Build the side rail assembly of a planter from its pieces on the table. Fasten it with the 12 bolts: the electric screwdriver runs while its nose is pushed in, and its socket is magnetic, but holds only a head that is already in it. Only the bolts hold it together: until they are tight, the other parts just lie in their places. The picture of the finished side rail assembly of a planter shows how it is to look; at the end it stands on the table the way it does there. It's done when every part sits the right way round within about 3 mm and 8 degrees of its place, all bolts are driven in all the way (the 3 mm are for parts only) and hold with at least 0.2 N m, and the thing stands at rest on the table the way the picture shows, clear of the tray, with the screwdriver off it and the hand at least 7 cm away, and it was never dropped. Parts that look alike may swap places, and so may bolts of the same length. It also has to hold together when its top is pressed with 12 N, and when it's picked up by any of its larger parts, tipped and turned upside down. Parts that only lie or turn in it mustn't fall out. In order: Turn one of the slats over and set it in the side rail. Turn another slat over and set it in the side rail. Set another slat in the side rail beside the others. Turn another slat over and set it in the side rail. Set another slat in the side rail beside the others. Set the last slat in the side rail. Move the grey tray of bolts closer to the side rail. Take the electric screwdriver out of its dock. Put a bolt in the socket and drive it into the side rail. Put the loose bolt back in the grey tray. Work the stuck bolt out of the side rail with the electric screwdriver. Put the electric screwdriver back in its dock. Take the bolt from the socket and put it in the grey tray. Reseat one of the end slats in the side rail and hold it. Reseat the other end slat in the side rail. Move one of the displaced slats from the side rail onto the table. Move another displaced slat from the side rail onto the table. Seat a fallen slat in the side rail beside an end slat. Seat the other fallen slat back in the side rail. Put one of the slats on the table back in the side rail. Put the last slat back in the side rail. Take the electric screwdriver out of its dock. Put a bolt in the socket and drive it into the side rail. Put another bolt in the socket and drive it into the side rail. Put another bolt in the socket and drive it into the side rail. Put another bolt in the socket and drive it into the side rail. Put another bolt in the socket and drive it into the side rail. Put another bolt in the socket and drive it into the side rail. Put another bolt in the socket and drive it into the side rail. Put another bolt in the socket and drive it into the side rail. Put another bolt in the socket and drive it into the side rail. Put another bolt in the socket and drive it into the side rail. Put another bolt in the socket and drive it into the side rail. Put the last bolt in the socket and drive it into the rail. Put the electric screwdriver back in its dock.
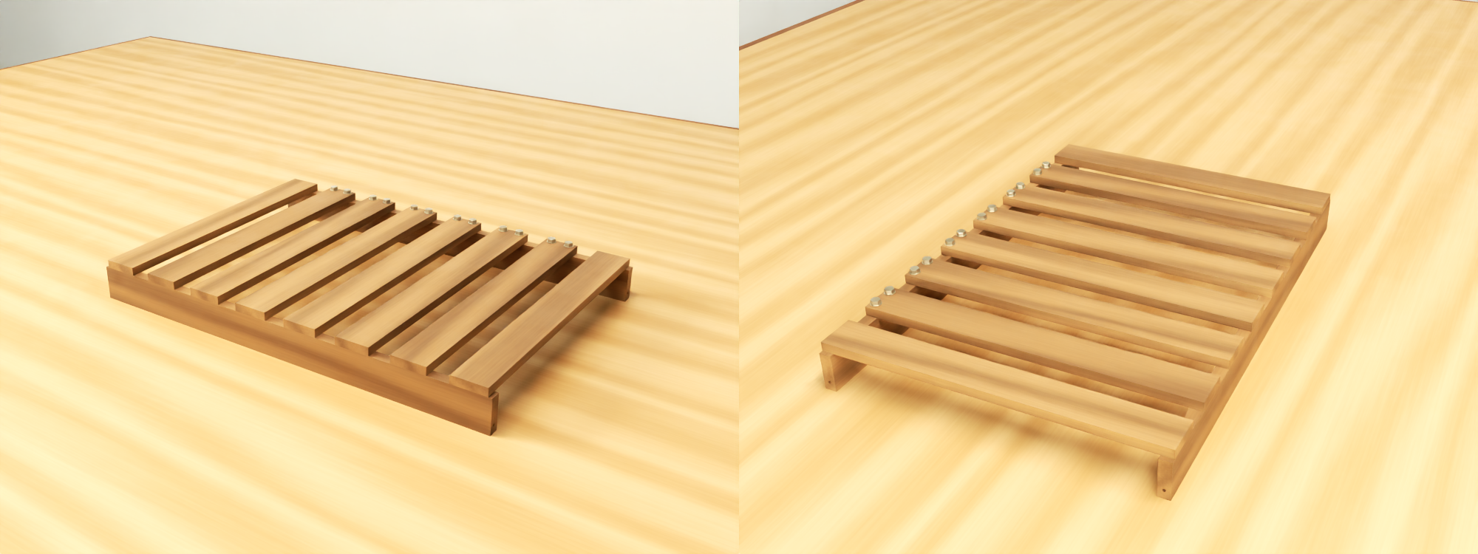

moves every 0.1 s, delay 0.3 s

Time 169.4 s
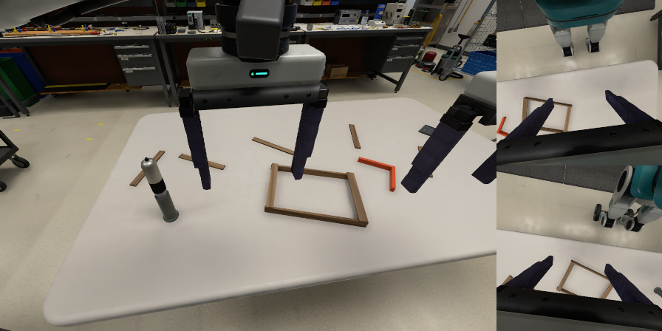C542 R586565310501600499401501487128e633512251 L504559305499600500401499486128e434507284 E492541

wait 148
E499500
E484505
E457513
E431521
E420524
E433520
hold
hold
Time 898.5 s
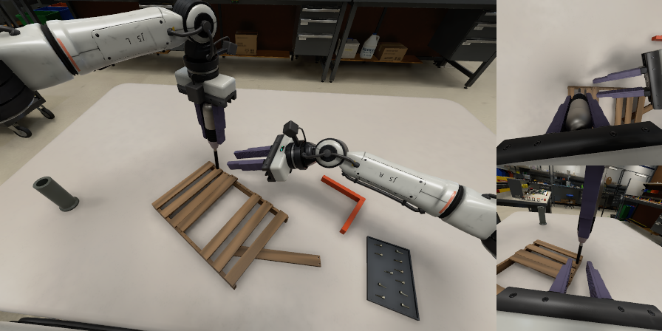C548 R488607348416543534538502592035e598569274 L476591353501600500586499449036e418526304 E506548

hold
hold
hold
hold
hold
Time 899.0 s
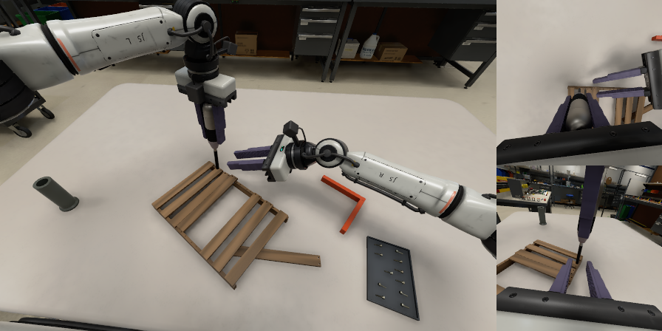C548 R488607348416543534538502592035e598569274 L476591353501600500586500449036e418526304 E506548

hold
hold
hold
hold
hold
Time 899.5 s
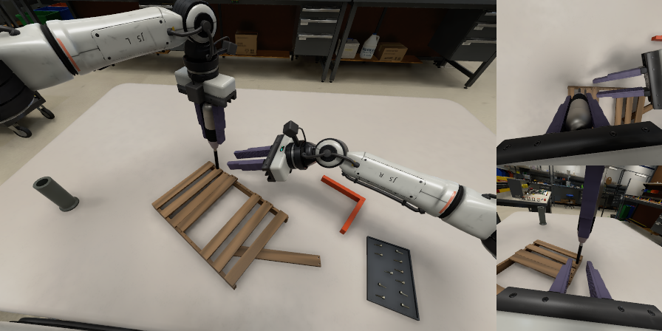C548 R488607348416543534538502592035e598569274 L476591353501600500586499450036e418526304 E506548

hold
hold
hold
hold
hold
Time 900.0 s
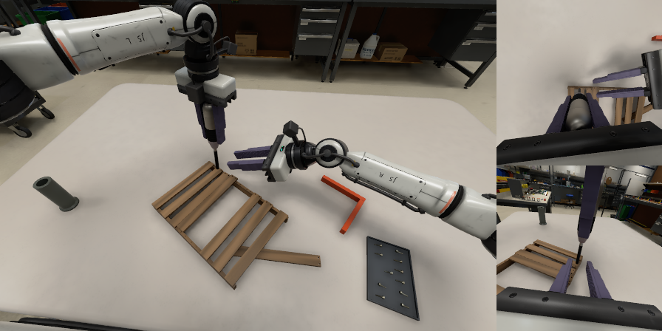C548 R488607348416543534538502592035e598569274 L476591353501600500586499449036e419526304 E506548

hold
hold
hold
hold
hold
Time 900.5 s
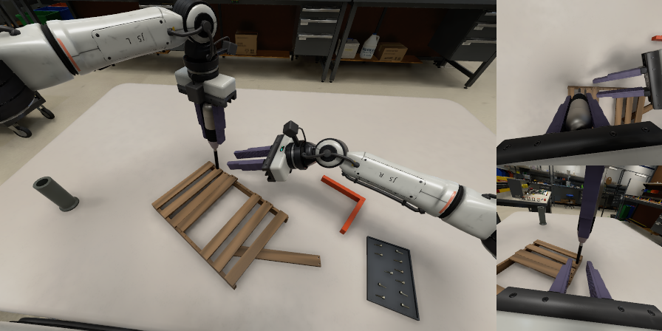C548 R488607348416543534538502592035e598569274 L476591353501600500586499449036e419526304 E506548

hold
hold
hold
R500500500500500500495
R498501500
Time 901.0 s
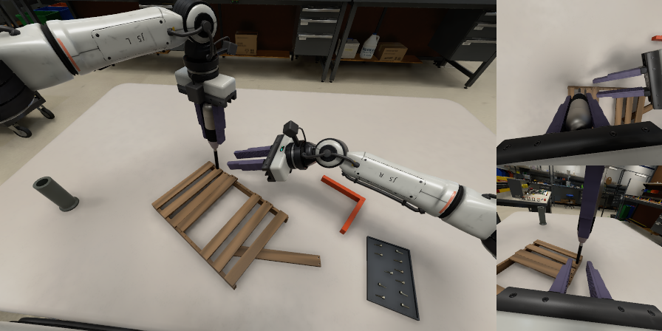C548 R488607348416543534538502592035e598569274 L476591353501600500586500450036e418526304 E506548

R496502501
R492504503500500500505
R487506505
R484507506500499500500
R482508507
